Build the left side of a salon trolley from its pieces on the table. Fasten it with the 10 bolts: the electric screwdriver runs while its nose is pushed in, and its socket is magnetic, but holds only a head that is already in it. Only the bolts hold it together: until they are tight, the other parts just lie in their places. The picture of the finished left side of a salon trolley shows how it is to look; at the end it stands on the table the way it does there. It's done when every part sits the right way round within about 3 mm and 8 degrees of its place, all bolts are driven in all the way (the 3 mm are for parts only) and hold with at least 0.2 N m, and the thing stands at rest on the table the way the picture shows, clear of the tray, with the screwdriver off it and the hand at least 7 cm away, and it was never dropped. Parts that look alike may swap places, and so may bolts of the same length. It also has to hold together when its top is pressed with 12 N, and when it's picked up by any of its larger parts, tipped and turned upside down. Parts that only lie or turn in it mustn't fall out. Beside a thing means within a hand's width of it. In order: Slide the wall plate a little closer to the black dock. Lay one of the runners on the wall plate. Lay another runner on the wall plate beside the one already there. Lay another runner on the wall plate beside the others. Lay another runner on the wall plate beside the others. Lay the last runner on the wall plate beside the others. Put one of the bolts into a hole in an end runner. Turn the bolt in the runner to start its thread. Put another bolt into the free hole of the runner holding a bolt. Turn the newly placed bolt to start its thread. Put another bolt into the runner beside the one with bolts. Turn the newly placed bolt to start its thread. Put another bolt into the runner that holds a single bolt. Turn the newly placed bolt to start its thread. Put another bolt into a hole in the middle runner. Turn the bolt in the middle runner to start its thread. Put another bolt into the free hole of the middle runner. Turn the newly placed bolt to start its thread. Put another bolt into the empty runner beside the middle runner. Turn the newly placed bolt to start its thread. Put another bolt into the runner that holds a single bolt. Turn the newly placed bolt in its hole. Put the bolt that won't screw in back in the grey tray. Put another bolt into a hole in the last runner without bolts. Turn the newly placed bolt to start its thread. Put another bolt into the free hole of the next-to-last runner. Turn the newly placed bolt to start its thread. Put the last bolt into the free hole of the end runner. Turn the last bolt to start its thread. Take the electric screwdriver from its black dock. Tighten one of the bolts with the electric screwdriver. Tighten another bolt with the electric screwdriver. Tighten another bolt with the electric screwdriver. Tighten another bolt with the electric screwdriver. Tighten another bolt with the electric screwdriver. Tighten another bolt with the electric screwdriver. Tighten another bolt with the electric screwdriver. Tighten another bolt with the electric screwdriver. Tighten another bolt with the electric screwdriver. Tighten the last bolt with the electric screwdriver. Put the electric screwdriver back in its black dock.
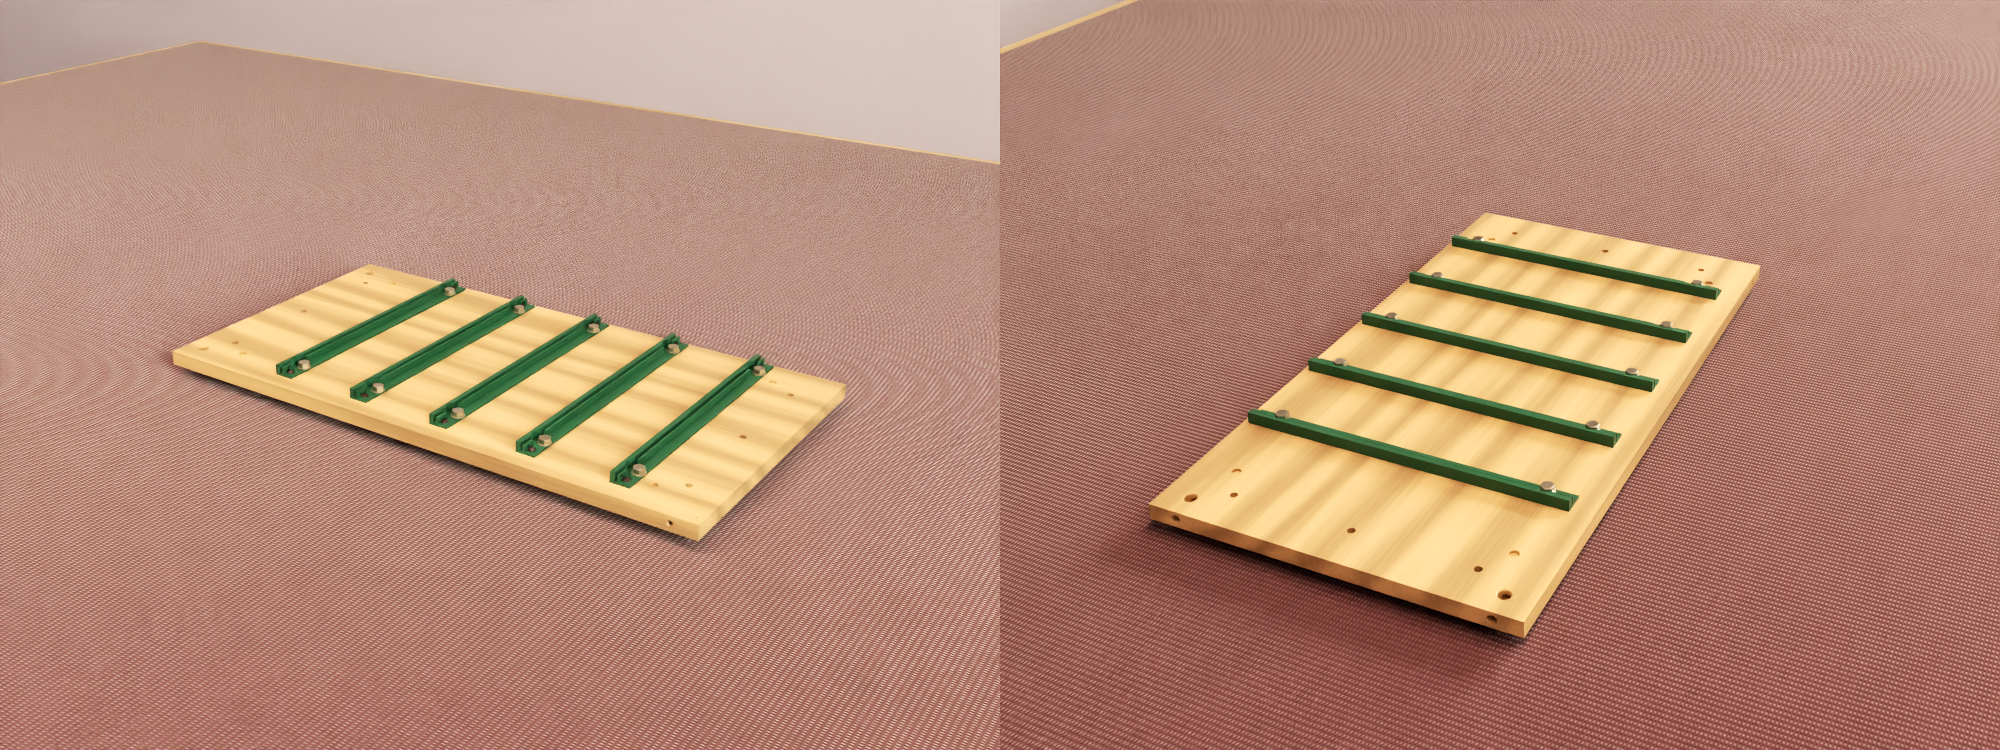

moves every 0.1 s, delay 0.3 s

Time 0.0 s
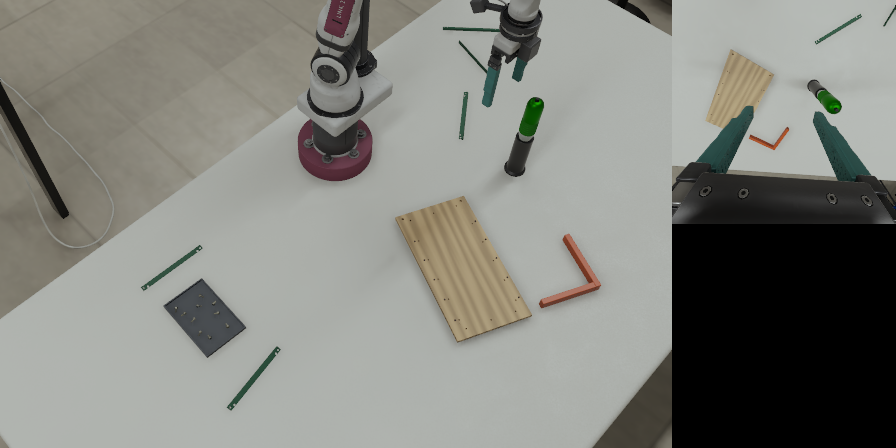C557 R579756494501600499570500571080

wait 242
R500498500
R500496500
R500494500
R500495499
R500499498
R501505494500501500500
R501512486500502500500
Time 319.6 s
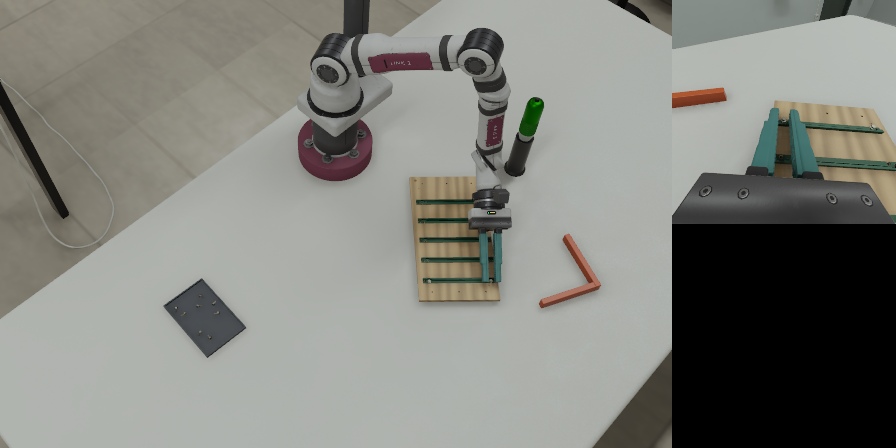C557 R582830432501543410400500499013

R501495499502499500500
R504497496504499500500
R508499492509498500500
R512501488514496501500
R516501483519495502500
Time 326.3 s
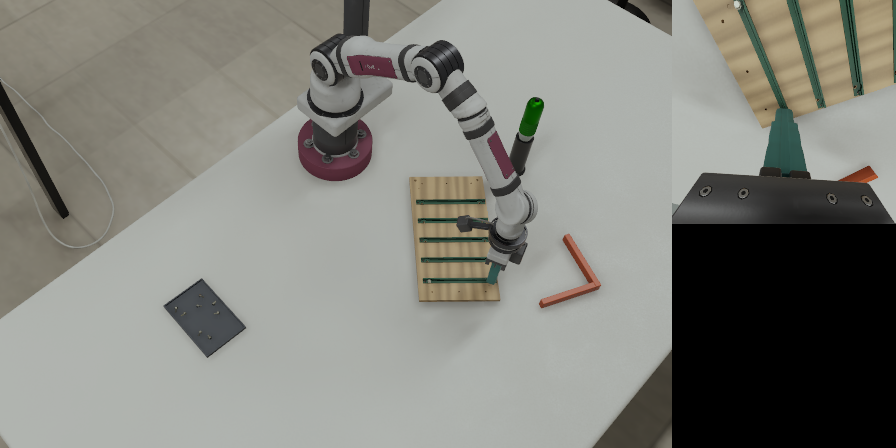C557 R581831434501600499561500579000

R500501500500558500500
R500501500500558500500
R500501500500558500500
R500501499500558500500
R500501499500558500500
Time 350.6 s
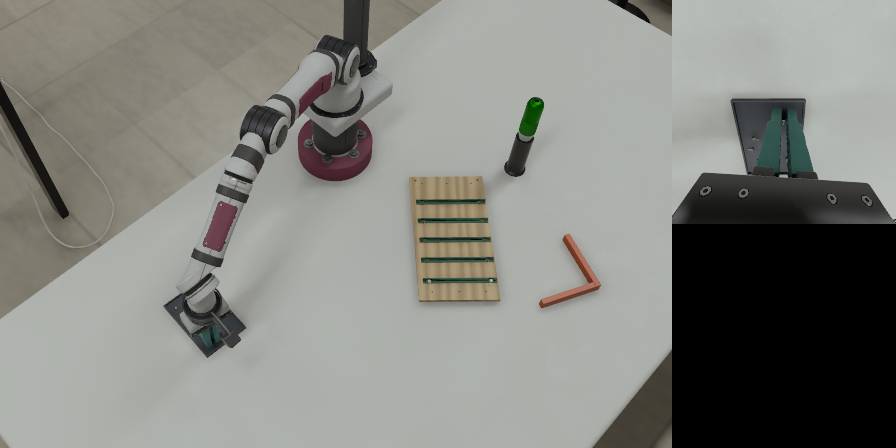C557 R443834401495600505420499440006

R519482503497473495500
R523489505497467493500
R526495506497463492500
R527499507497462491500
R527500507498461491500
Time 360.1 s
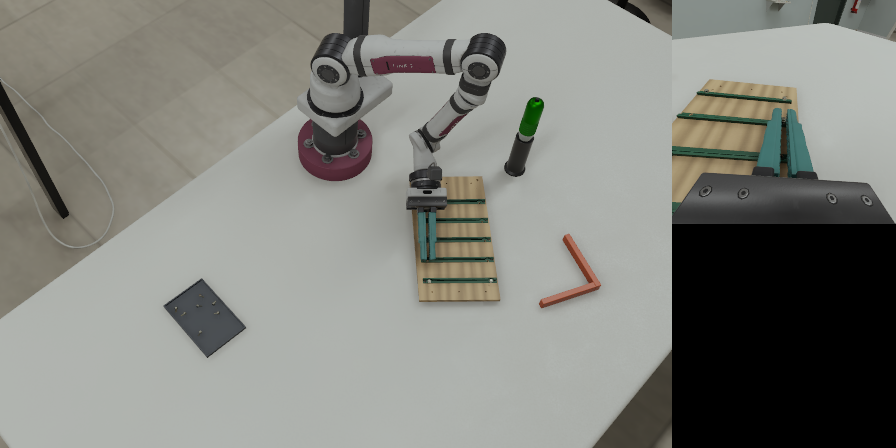C557 R550829444501537407400499498006

R501502501
R500502502
R499502501
hold
R499502499
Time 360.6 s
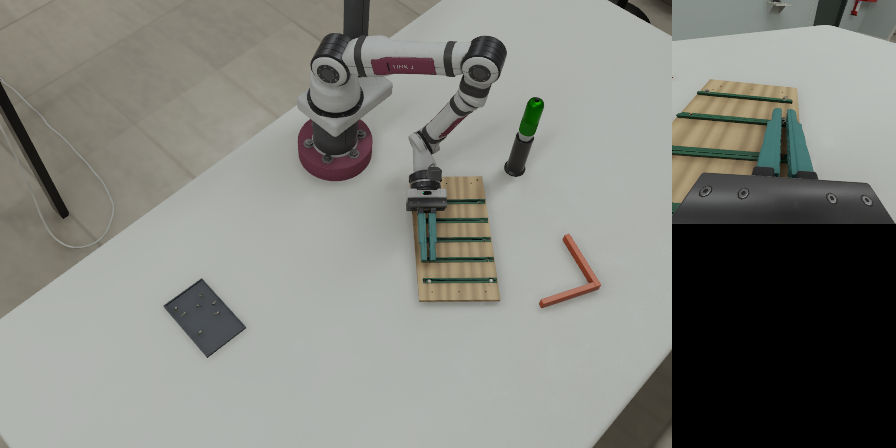C557 R550829444502535406400499498006

hold
R500501499
R501501500
hold
hold
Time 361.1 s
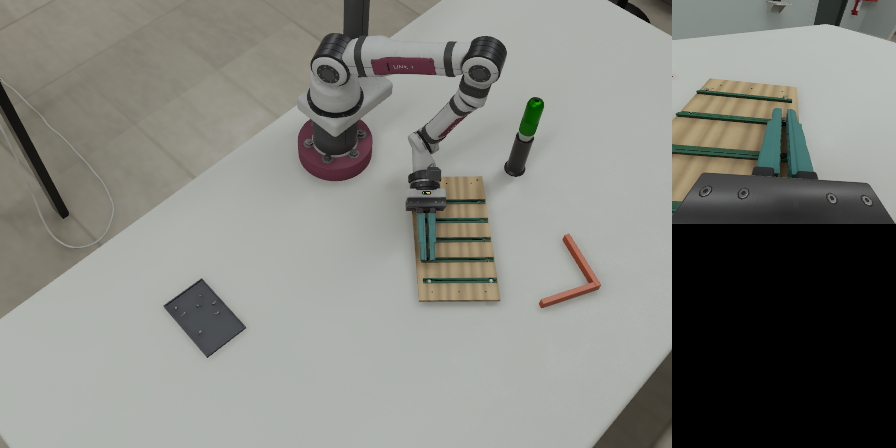C557 R550829444502536407400499498006

hold
hold
hold
hold
hold
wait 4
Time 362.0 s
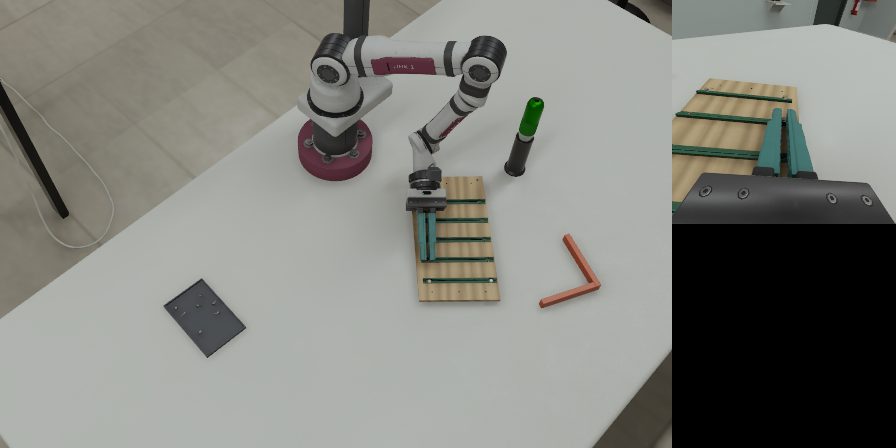C557 R550829444501536407400499498006

hold
hold
hold
hold
hold
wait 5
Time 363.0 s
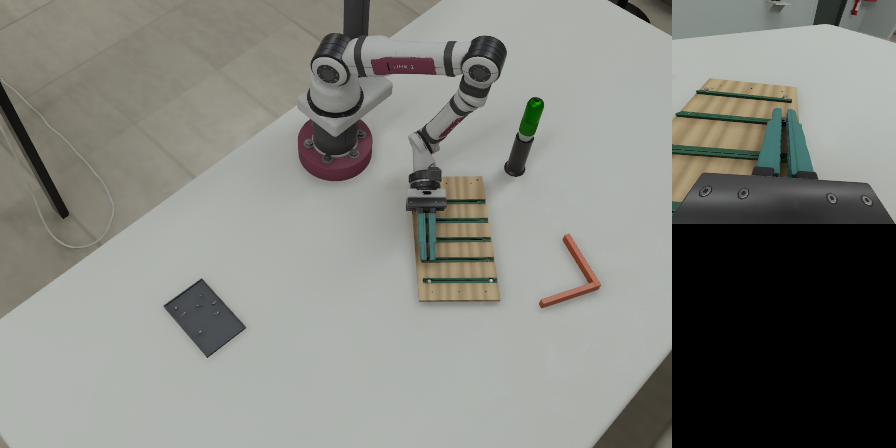C557 R550829444501536407400499498006

hold
hold
hold
R501501500501500500514
R501501500501500500507
hold
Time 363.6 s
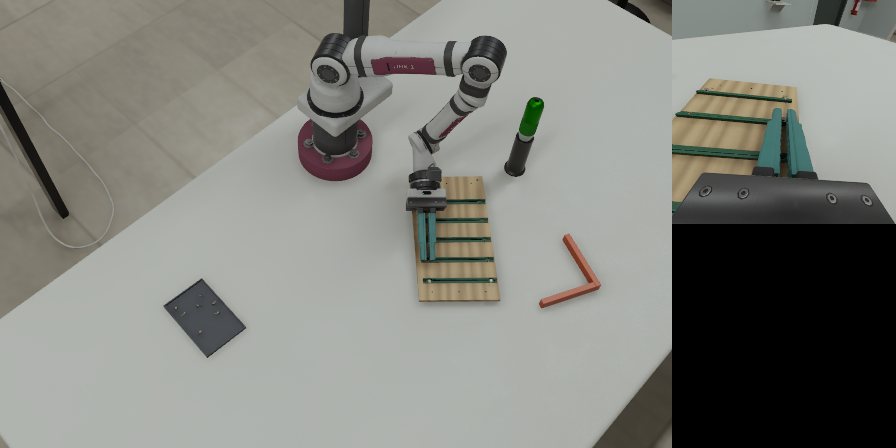C557 R550829444501536407400499498006

hold
R499500500500500500500
R499499500
R500496500
R500492500499500502500
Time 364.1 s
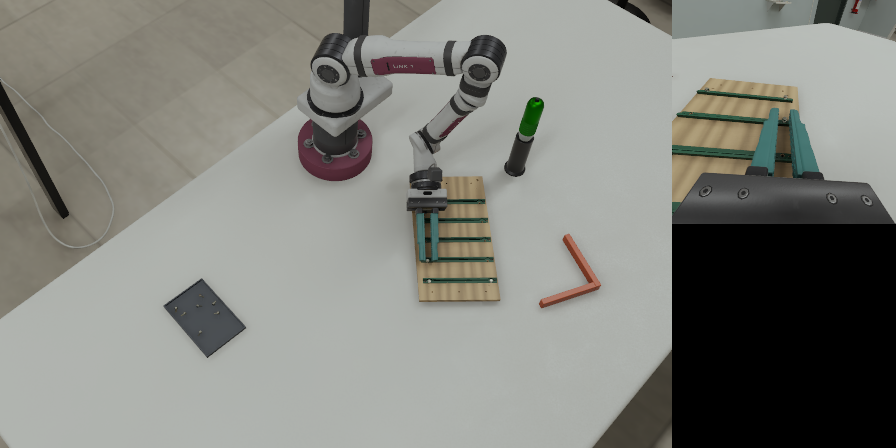C557 R550829444502536407400499498013

R500489501499501506500
R500491501499504515500
R500495501501507524500
R499498502508512529500
R498499502516518528500
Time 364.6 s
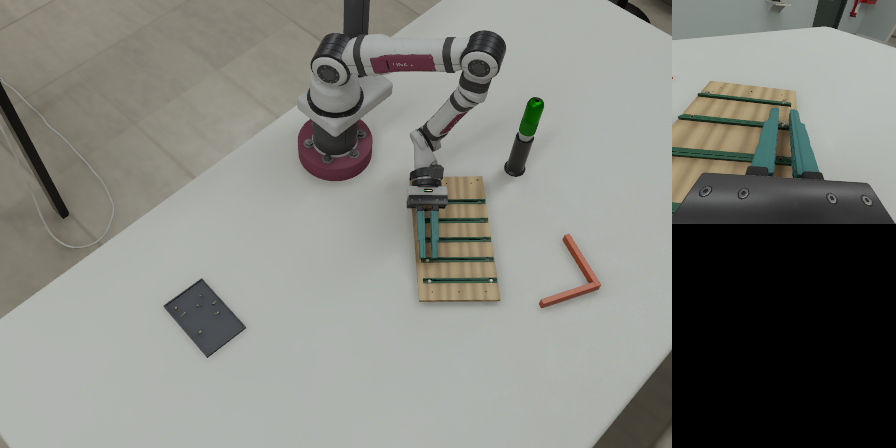C557 R550826445498536407400493499013

R499500503526520520500
R499501504535520512487
R499500504540515502500
R499500504543511493500
R499501504541505486500
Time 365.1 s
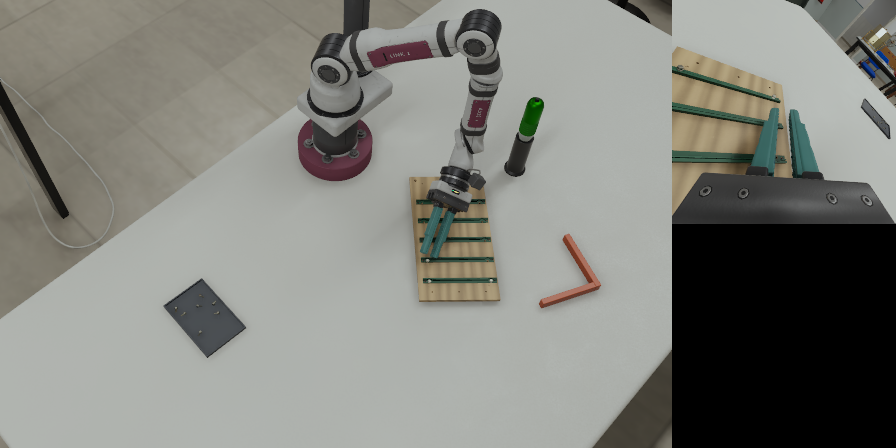C557 R550825445458551425414450513013

R500502504537501480500
R500502504531496477500
R500503503524493475500
R499503502516493478500
R500502502509494483500
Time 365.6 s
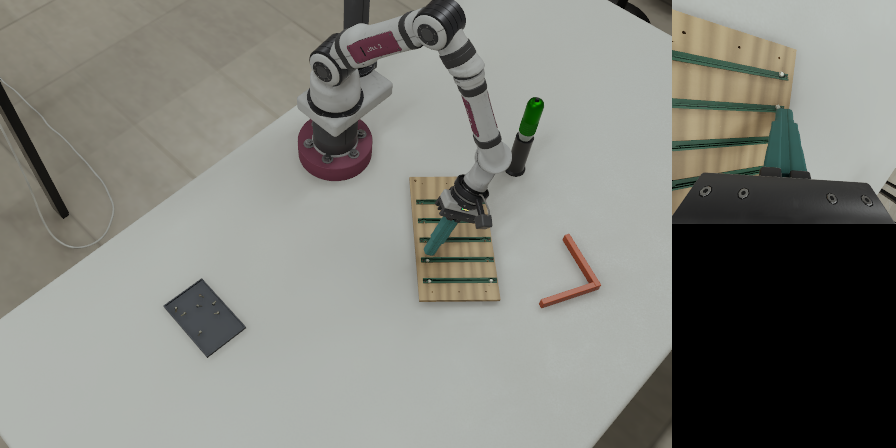C557 R550826447468593482406466491000

R500502502504495489500
R500501501501497494500
hold
R500501501
hold
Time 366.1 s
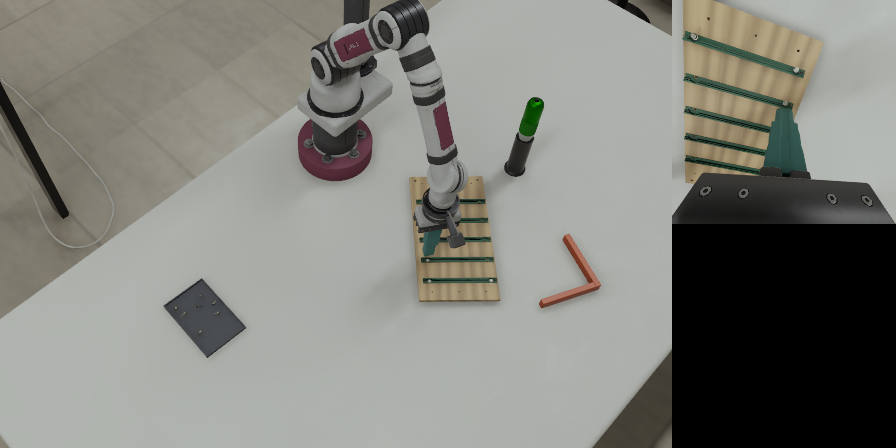C557 R550827447499600499403499476000

hold
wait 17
R500501499
R499504497
R500506496
R501505494
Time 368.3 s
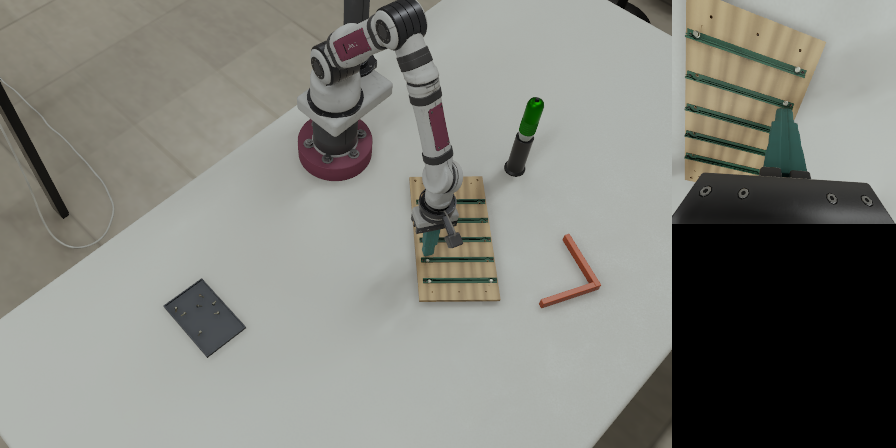C557 R550827448500600499403500476000

R501505495
R501504497
R501503498
R500503499
hold
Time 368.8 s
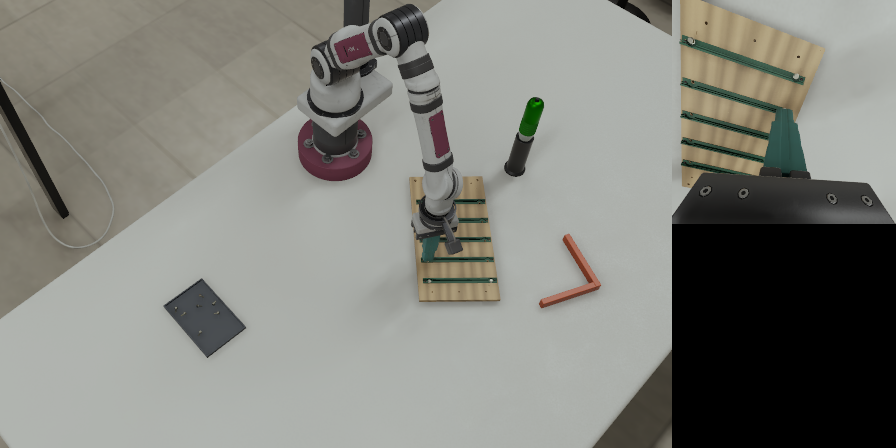C557 R550830445500600500403500476000

hold
R500502500500507500500
R500502500500519500500
R500502501500534500500
R500502501500547500500
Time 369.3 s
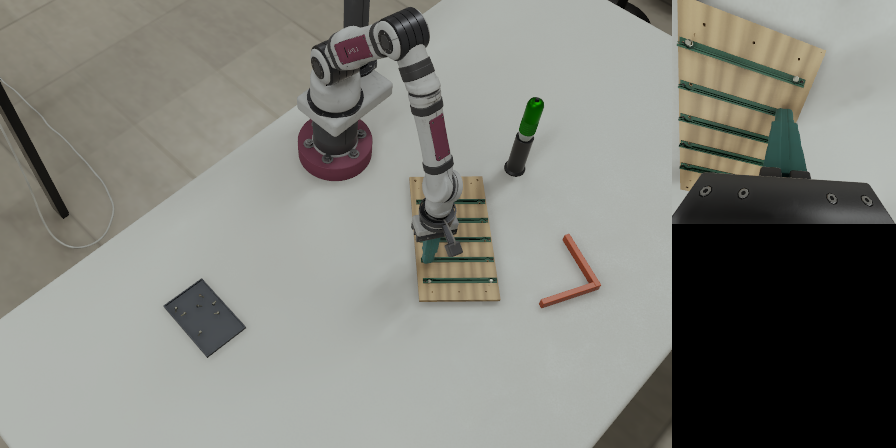C557 R550831445500600499403500476000

R500502500500555500500
R500502500500558500500
R500502500500559500500
R500502500500559500500
R500502500500558500500
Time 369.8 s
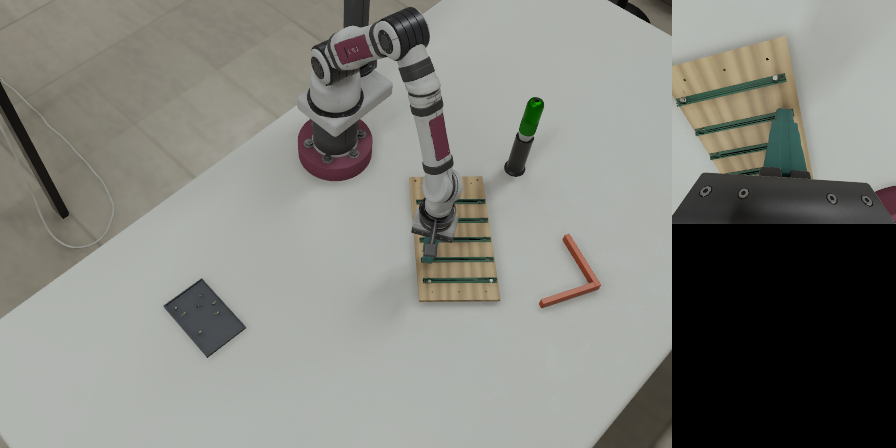C557 R550831445501600500413501549000

R500502500500558500500
R500502500500558500500
R500502501501558500500
R500502501501558500500
R499502500500559500500
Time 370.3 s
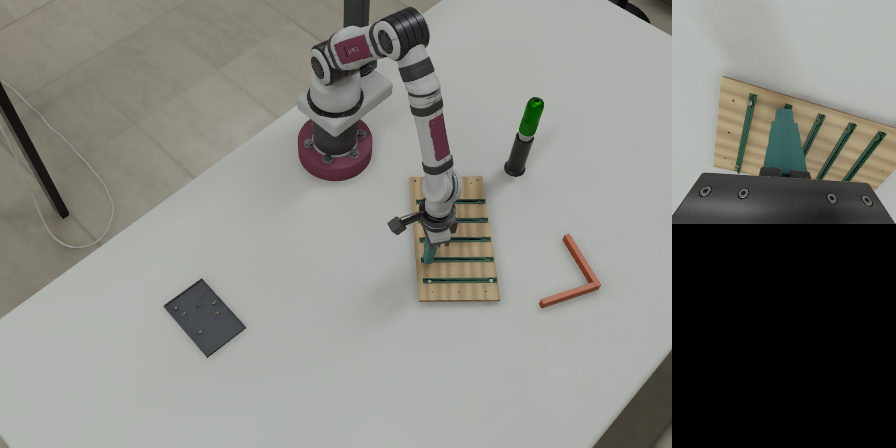C557 R549831445501600499499501600000

R500502500500559500500
R500502500500558500500
R500502501500558500500
R500502501500558500500
R500502500500559500500
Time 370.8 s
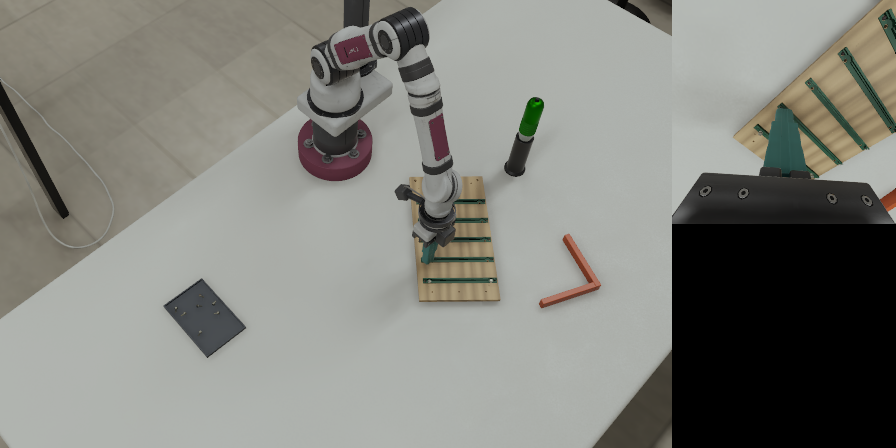C557 R549831446501600499586500551000

R500502500501558500500
R500502500500558499500
R500502500500558500500
R500502500500559500500
R500502500500558500500
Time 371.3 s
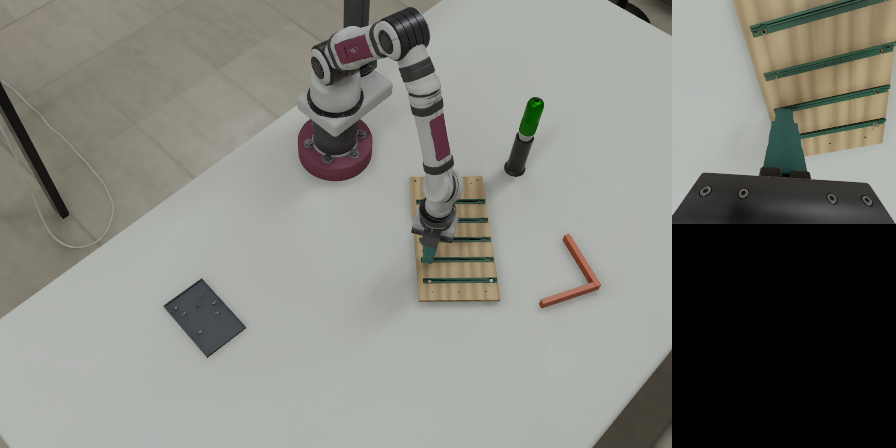C557 R550831446500600500587500451000

R500502500500558500500
R500502500500559500500
R500502500499559500500
R500502500499558500500
R500502500500552500500
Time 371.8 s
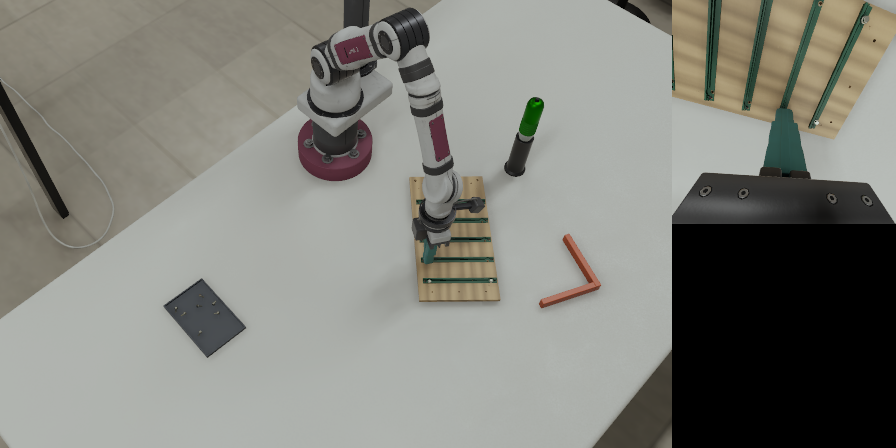C557 R550831446500600500501500400000

R500502500500543500500
R500501500500528500500
R500500500
R500499500500490500500
R500499500499467500500
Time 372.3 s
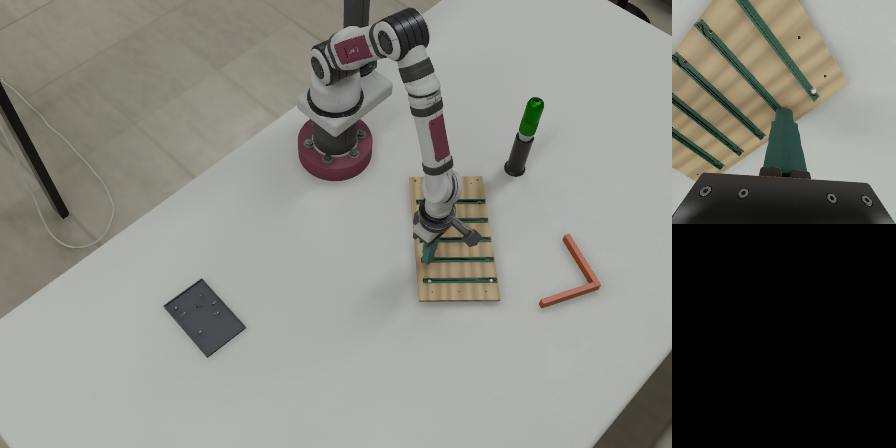C557 R550831445500600500423500437000

R500499500499451500500
R500499500500444500500
R500500500500442500500
R500500500500442500500
R500500500500443500500
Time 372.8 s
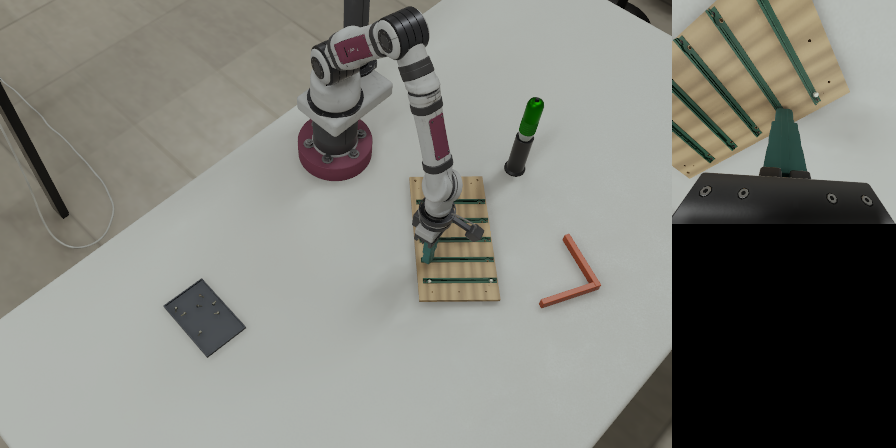C557 R550830446500600499458499409000

R500500500500443500500
R500500500500442500500
R500501500500443501500
R500501500500457501500
R500502500501480500500
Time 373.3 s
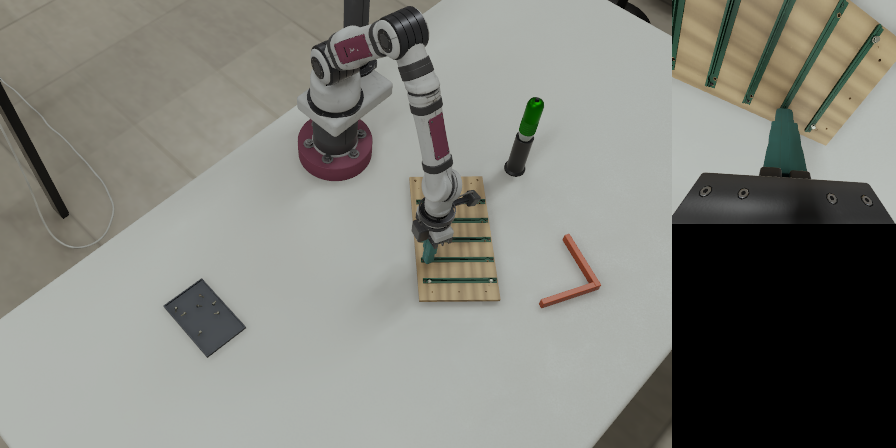C557 R550830446501600499558499418000

R500502500501508500500
R500502500500533500500
R500502500500550500500
R500502500500557500500
R500502500500559500500
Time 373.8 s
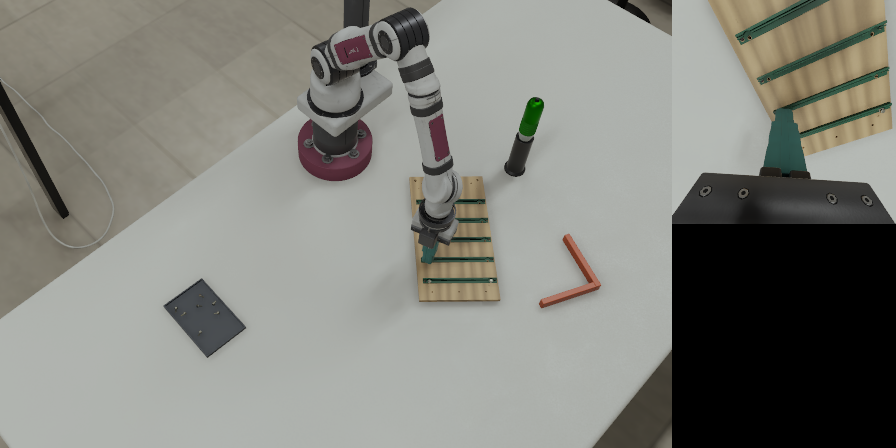C557 R550831446500600500583500445000

R500502500500559500500
R500502500500559500500
R500502500500559500500
R500502500500559500500
R500502500500558500500
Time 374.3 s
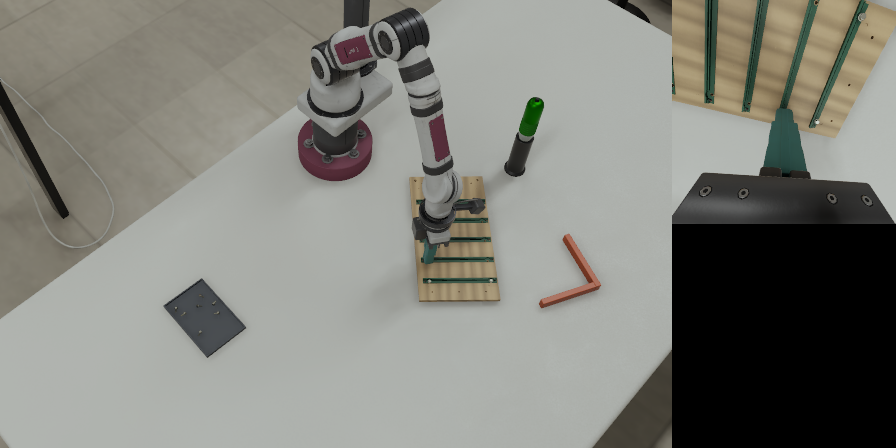C557 R550831446500600500498500400000

R500501500499544500500
R500499500499522500500
R499497502500507500500
R498494503
R496493505
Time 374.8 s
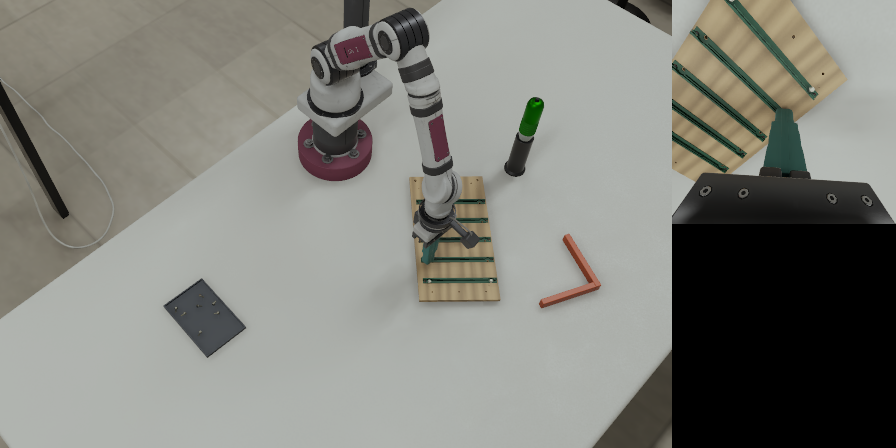C557 R550831445501600499421500439000

R495494506
R496496505
hold
hold
hold
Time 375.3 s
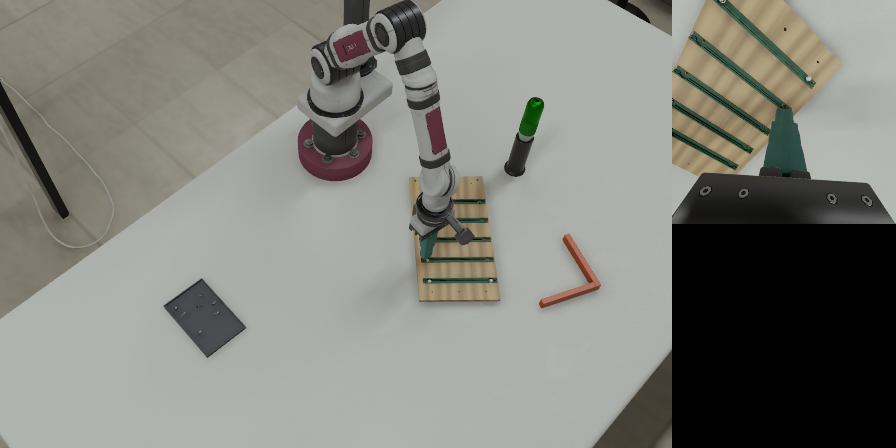C557 R549828447501600499419500441000

hold
hold
hold
hold
hold
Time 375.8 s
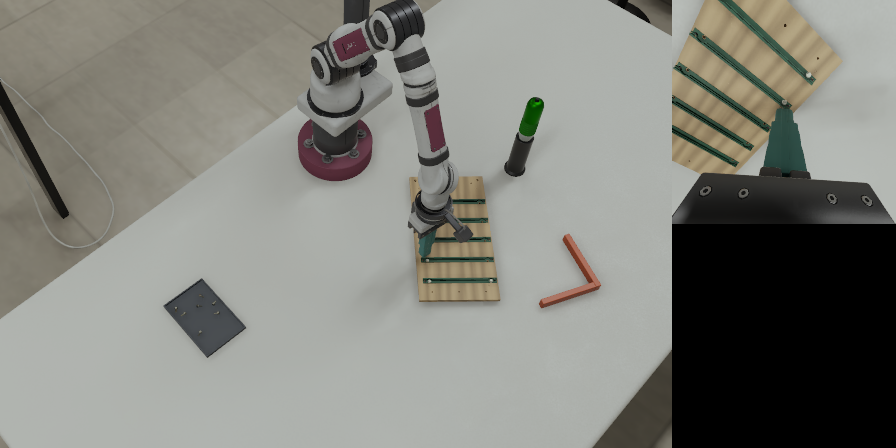C557 R548828448501600500419500442000

hold
hold
hold
hold
hold
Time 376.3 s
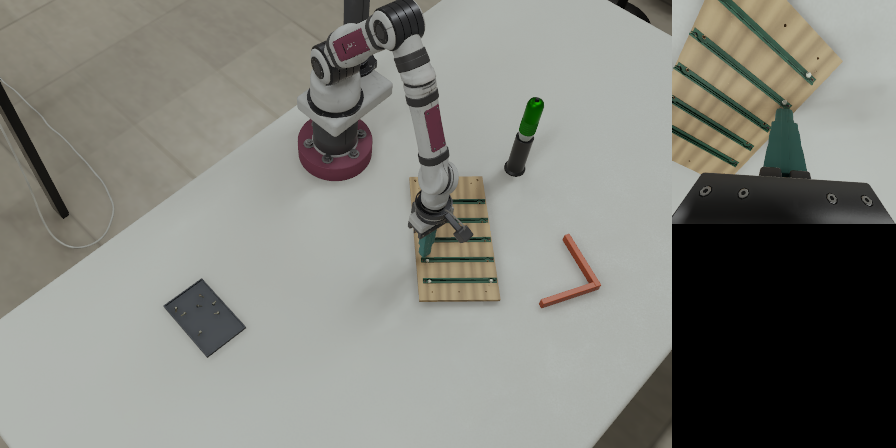C557 R548828448501600500419500442000

hold
hold
hold
hold
hold
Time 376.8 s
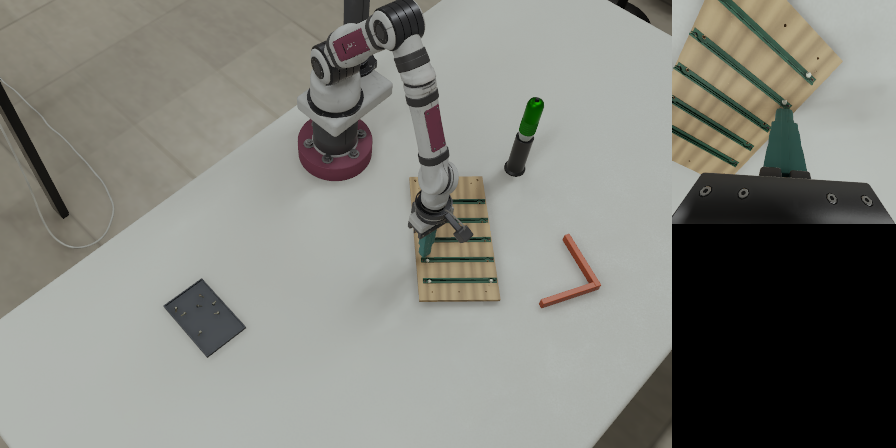C557 R548828448501600500419500442000

hold
hold
hold
hold
hold
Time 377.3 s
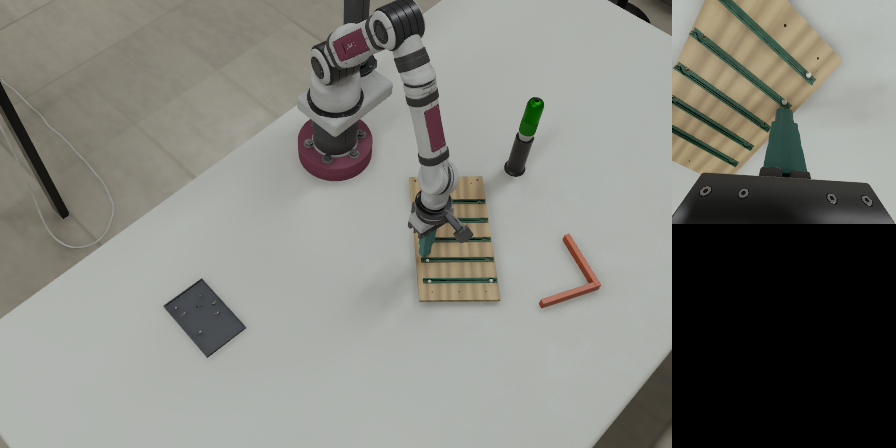C557 R548828448501600500419500442000

hold
hold
hold
hold
hold
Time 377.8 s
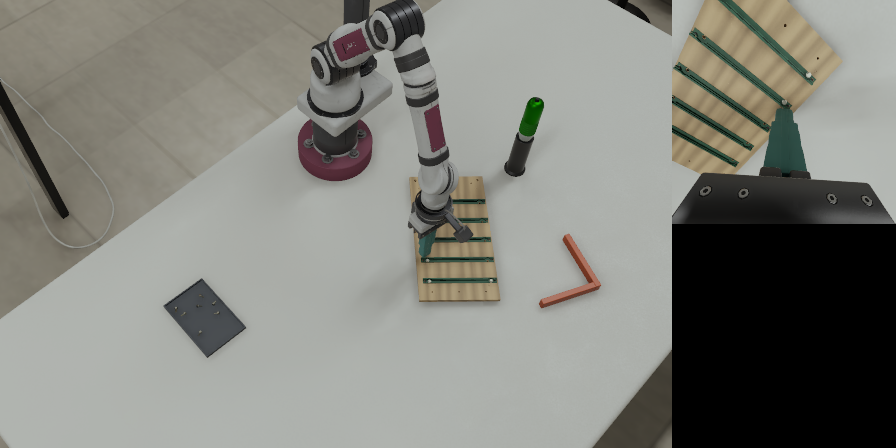C557 R548828448501600500419500442000

hold
hold
hold
hold
hold
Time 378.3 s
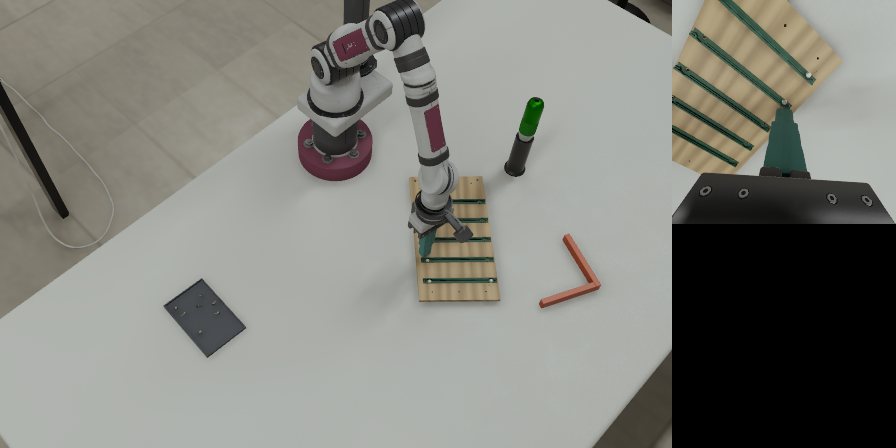C557 R548828448501600500419500442000

hold
R499500500
R497500499500499500500
R491499497500496500500
R482499494500493501500
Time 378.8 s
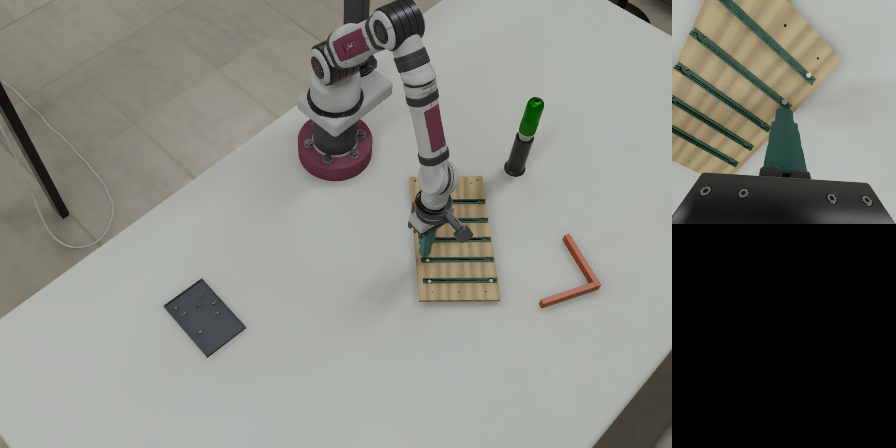C557 R548828448501600500419500442000

R470498490500489501500
R459497486501486501500
R453496483501483501500
R450496482500482501500
R450496482500482502514
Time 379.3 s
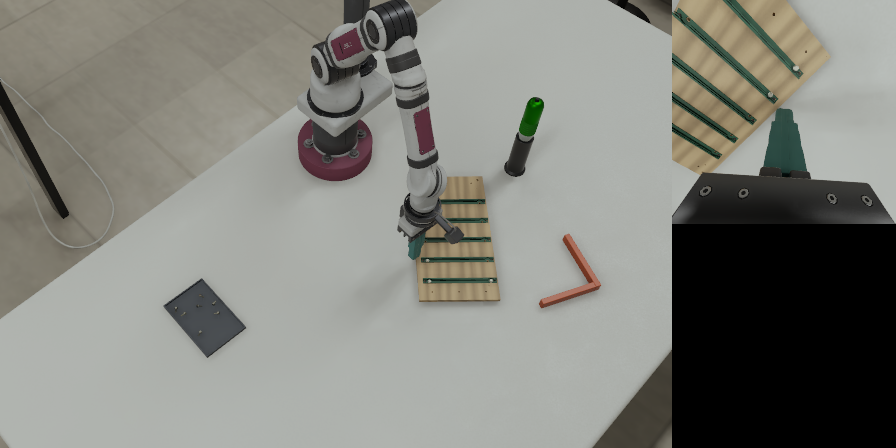C557 R539827445500600500427500432000

R449497481500481502510
R449498480500481502500
R449499480500482502500
R449499480500482503500
R449499481500481503500
